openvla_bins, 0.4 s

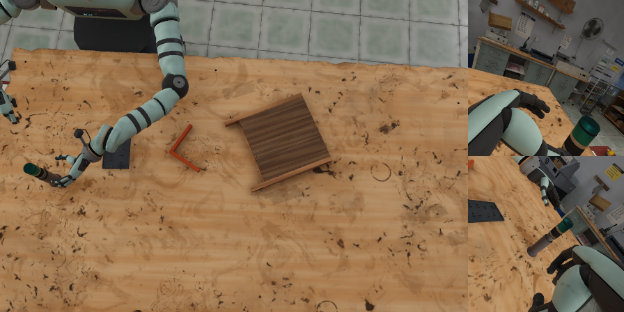R -717 -142 1367, 0 25 97, 28 93 -24, 21, tips 14 16 90, 14 63 91, 5 37 63. L -560 43 1304, -94 3 35, 5 -98 21, 60, tips 12 -3 105, 20 -75 106, 5 -76 105. Base. Camera 1466, 1 -25 -97

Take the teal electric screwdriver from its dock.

128 128 128 128 128 128 68 128 128 128 128 128 128 128 128 128 86 136 156 128 128 128 190 128 128 128 128 128 128 128 128 128 128 128 128
